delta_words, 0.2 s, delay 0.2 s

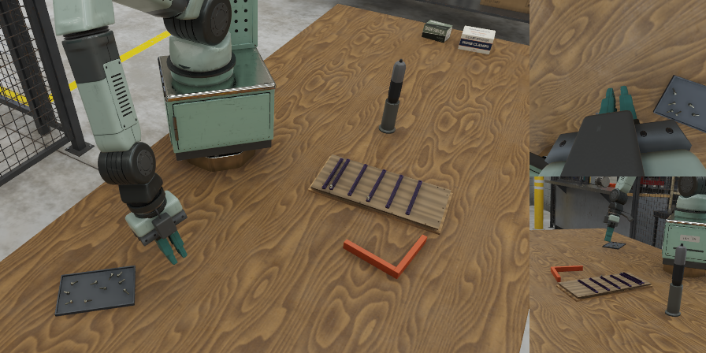R -170 740 639, 27 96 -6, -77 18 -61, 12. Camera 809, 1 65 76, 100 -1 0

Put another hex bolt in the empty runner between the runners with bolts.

R left 79 down 8 near 37 tipnear 13 ccw 9
